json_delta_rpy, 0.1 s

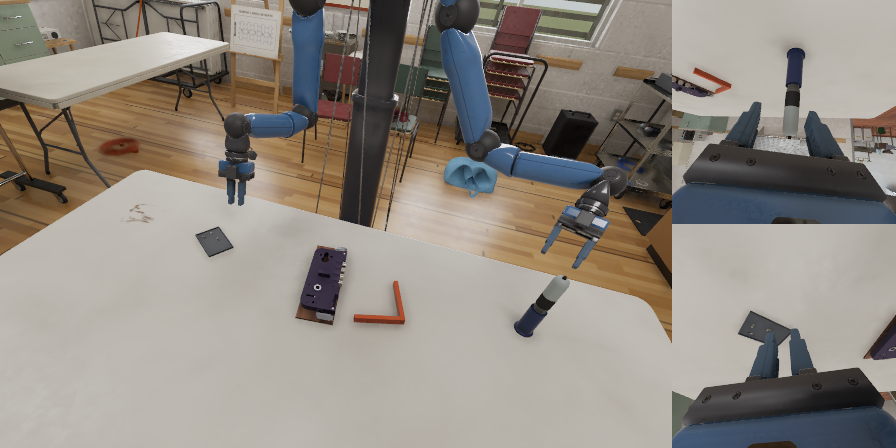R 456 -288 113, 33 6 -94, -18 98 0, 20. L 429 617 192, 67 -30 -69, 44 90 4, 62. Base. Camera 1161 206 724, -75 -18 -64, -30 95 8

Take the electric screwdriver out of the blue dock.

{"left": {"position": {"x": 9.5, "y": 1.4, "z": -2.8}, "rotation": {"roll": -0.9, "pitch": -1.0, "yaw": 1.3}}}
